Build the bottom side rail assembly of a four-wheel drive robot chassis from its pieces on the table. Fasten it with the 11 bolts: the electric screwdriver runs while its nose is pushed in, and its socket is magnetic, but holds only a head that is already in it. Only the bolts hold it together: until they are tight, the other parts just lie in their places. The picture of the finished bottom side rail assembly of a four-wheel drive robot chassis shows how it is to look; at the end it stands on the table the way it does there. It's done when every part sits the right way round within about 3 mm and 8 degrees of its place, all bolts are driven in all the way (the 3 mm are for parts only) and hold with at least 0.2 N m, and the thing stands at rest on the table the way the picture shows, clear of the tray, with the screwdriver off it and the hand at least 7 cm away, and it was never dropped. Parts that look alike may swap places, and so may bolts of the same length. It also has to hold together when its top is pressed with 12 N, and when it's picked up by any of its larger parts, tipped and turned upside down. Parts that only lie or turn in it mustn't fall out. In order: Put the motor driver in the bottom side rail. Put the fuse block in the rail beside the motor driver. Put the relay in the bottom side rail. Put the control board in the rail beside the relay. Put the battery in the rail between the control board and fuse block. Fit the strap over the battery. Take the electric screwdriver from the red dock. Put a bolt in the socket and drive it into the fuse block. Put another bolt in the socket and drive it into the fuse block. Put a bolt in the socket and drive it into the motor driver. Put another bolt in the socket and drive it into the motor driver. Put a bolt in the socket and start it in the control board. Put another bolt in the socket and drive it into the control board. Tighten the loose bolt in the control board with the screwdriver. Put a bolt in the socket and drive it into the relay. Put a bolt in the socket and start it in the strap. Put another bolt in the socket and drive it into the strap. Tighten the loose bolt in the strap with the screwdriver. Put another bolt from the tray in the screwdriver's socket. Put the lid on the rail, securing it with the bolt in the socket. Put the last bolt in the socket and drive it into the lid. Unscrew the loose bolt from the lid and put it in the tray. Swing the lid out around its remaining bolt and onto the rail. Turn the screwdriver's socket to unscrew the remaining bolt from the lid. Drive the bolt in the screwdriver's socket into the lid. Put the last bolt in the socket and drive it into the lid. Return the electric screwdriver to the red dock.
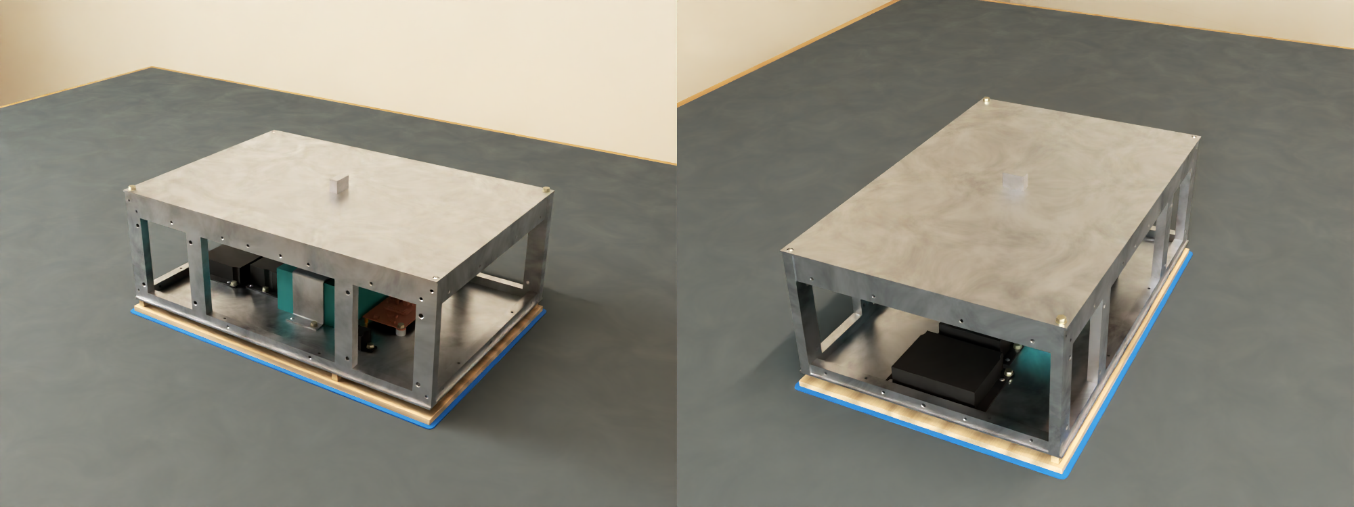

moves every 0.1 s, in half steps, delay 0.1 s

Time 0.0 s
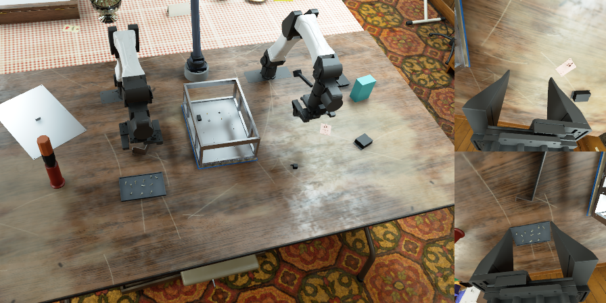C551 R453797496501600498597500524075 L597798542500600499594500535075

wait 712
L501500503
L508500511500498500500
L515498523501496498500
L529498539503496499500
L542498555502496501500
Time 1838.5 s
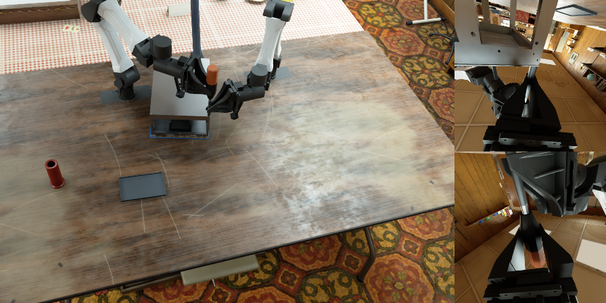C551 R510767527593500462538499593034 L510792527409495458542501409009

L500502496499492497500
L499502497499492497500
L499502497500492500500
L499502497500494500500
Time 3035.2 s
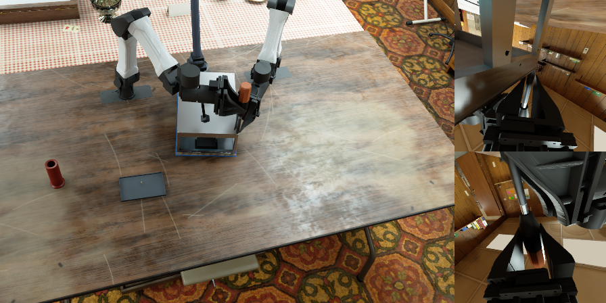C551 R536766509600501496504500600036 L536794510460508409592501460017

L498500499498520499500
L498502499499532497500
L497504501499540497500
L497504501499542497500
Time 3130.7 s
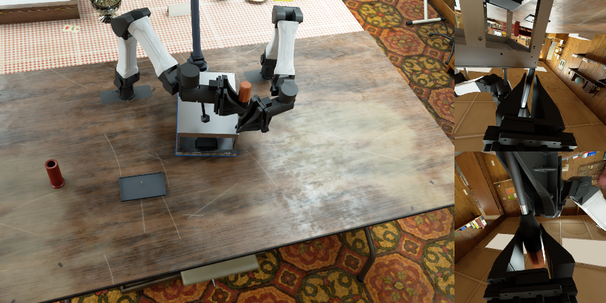C551 R536766509600500496504501600036 L537794509411508454546500411018

L500502500500500500483
hold
hold
hold
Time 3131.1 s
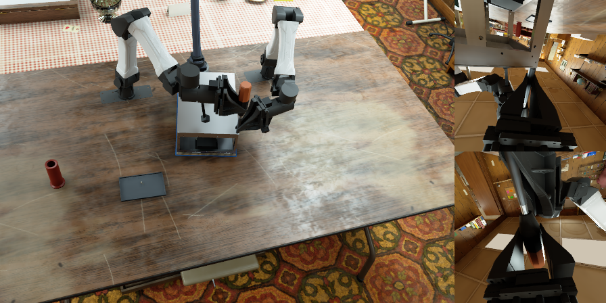C551 R536766509600500496504501600036 L537794509411508455545500411011

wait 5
L500502500500496500500
L500502500502490501500
L503502499502478501500
L503500499501468503500
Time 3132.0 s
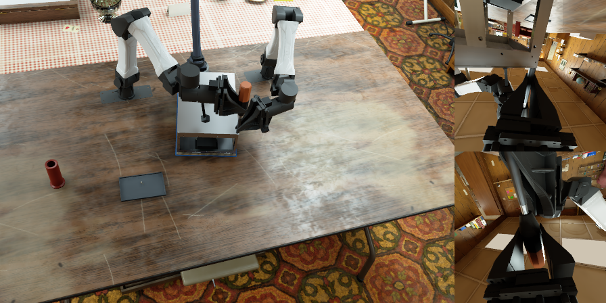C551 R537766509600500496504501600036 L537794509412508453547500412010

L505502498501462503500
L505502498503458504500
L505502498503458504500
L505502498504458502500
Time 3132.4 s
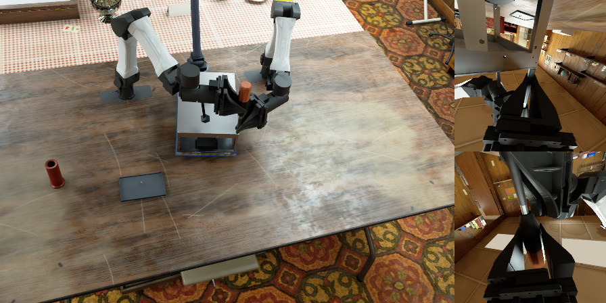C551 R537766509600500496504501600036 L537794509424507435565500424010

L505500498504458502500
L505500498501458503500
L504498500501458503500
L504496500501458503500
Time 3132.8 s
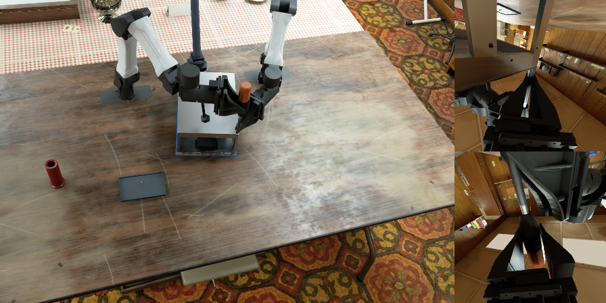C551 R536766509600500496504500600036 L537794510441508420581501441010

L504496500501462503500
L504498500501470503500
L502498501499480502500
L500498500
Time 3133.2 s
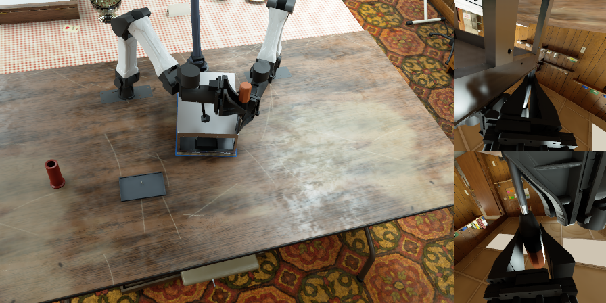C551 R536766509600500496504500600036 L537794510465508407594501465010

hold
L500498500500500500500
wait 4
L500498500500500500514
L500498500500500500507
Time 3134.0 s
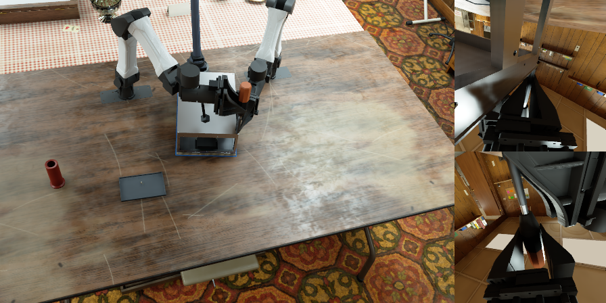C551 R536766509600500496504501600036 L536794510469508405595501469010

hold
hold
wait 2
L499500497500504500500
L499500497500510500500
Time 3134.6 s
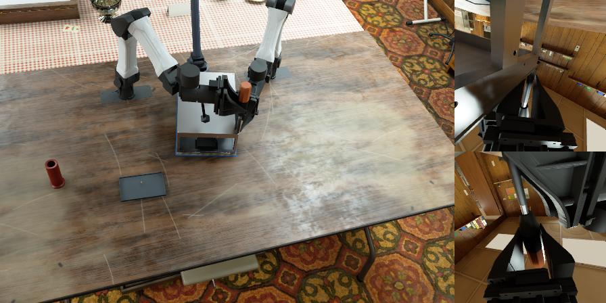C551 R536766509600500496504501600036 L536794510469508405595501469017

L496502498501520498500
L498502499499530497500
L498504499499538497500
L498506499499540497500
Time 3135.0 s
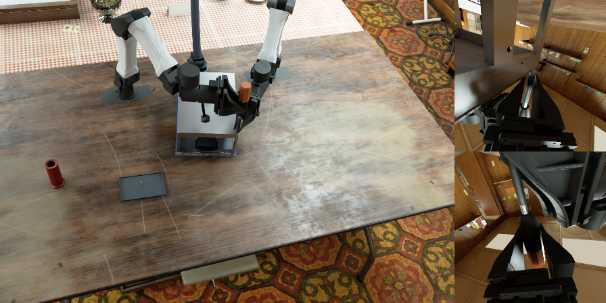C551 R536766509600500496504501600036 L536794510460508409592501460017

L500504500499540497500
L500504500499540497500
L497504501500540496500
L497504501500540496500
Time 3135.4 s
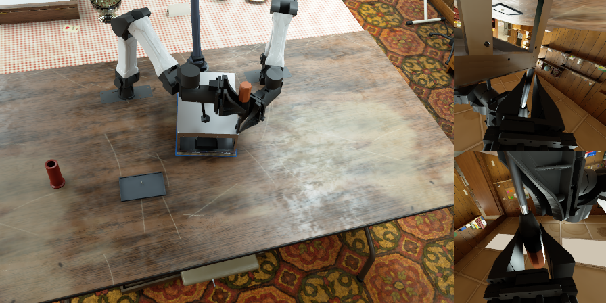C551 R536766509600500496504501600036 L537794509436507424577501436017

L497504501501540498500
L497506501501540498500
L497506501501536498500
L497504501499528497500
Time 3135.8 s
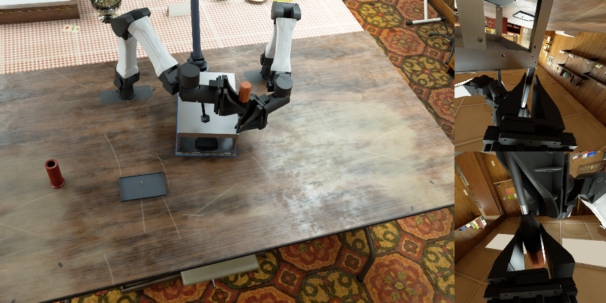C551 R536766509600500496504501600036 L537794509418507443557500418017

L497502501501518498500
L500502500
L500502500500504500500
hold
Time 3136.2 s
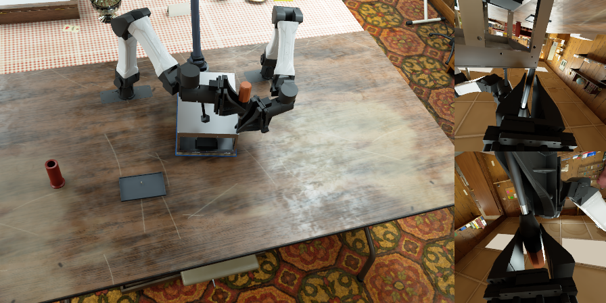C551 R536766509600500496504501600036 L536794509411508455545500411017

L500500500500500500483
hold
hold
hold
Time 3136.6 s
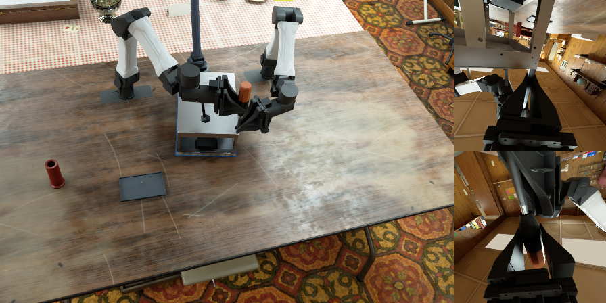C551 R536766509600500496504501600036 L536794509411508456545500411011

L501500498500500500500
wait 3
L503500499500496500500
L503500499500488500500
L503500499502478501500
L505500498501468503500
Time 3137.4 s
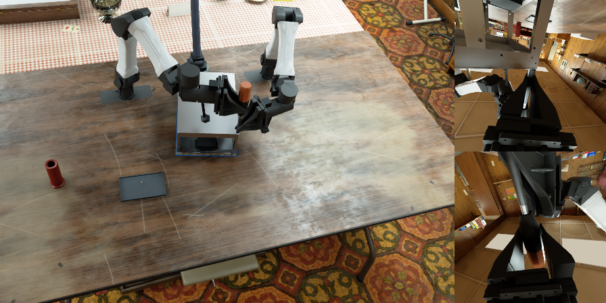C551 R537766509600500496504501600036 L536794509412508454546500411011

L508500497501462503500
L506500496503460504500
L505500498503458504500
L505500498503458504500
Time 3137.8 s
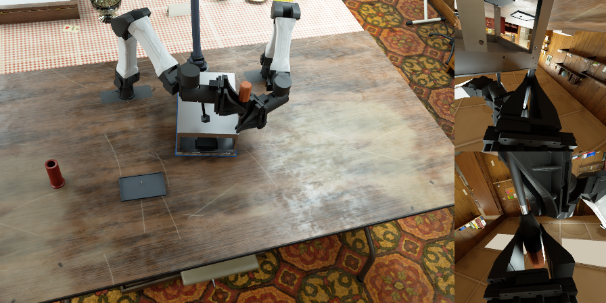C551 R537766509600500496504501600036 L537794509424507436564500423011

L505500498504458502500
L504498500504458502500
L506498501501456503500
L506498501501458503500
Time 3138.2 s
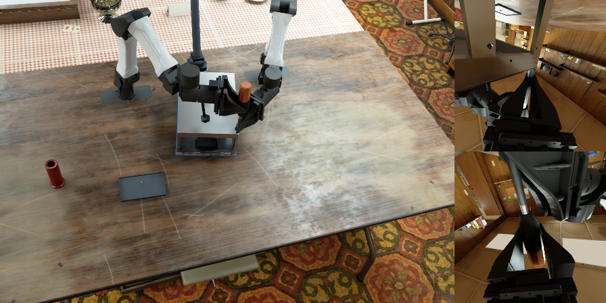C551 R537766509600500496504500600036 L537794509443508418582501443011

L504498502501462503500
L502498501501470503500
L502498501501480503500
hold
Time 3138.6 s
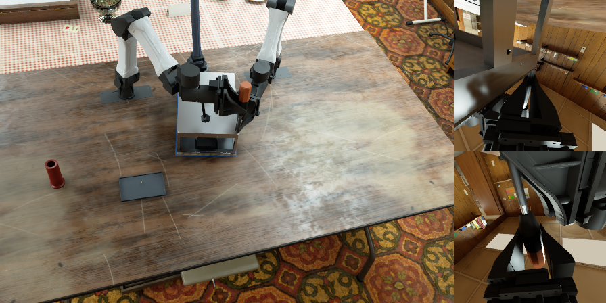C551 R537766509600500496504501600036 L537794510465508407594501465011

hold
hold
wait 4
L500498500500498500514
L500498500500498500507
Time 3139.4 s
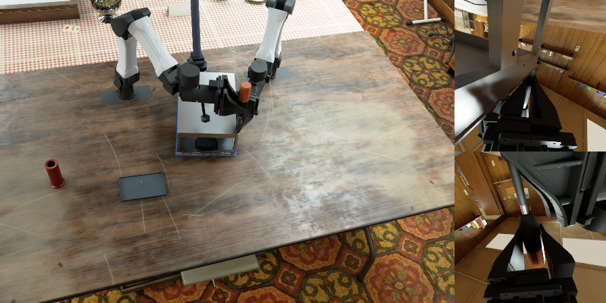C551 R537766509600500496504500600036 L536794510468508405595501468011

hold
L502498501499500502500
hold
L500498500
L500496500500502500500
L498496499500508500500
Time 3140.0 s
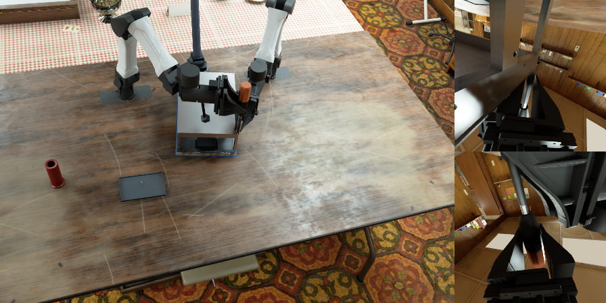C551 R537766509600500496504501600036 L536794510469508405595501469018

L498500499498518499500
L498502499499528497500
L498504499499536497500
L496504498499540497500
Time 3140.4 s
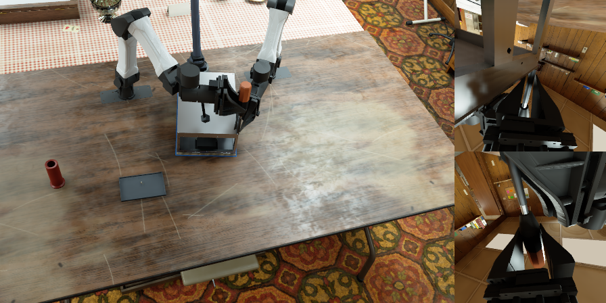C551 R537766509600500496504501600036 L536794510459508409591501459018

L498504499499540497500
L498502499499540497500
L497504501499540497500
L497506501499540497500
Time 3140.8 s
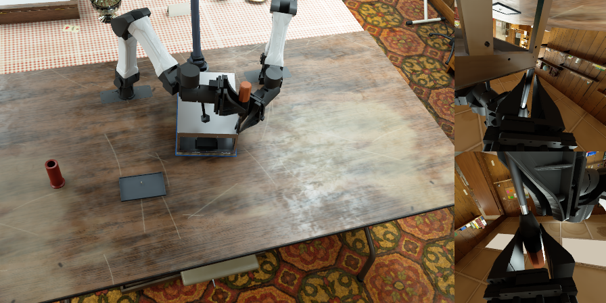C551 R537766509600500496504501600036 L537794509440507420580501440018

L497506501501540498500
L497506501502540496500
L497506501502538496500
L497504501499530497500
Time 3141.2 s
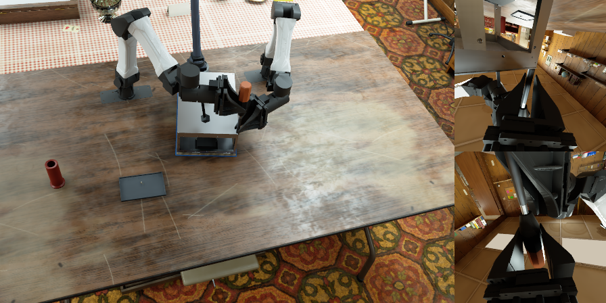C551 R537766509600500496504501600036 L537794509419507441559500419018

L499504502500522500500
L499502502500512500500
hold
hold
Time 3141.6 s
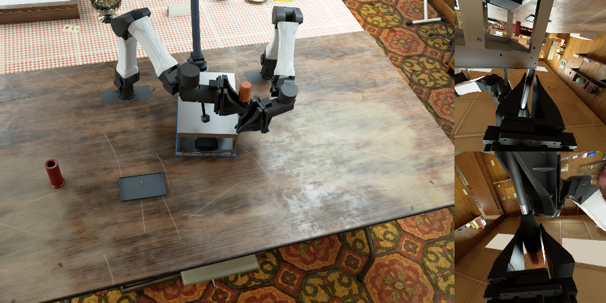C551 R537766509600500496504501600036 L536794509411507455545500411018

L500502500501500498483
hold
L503502499
L503502499502500501500
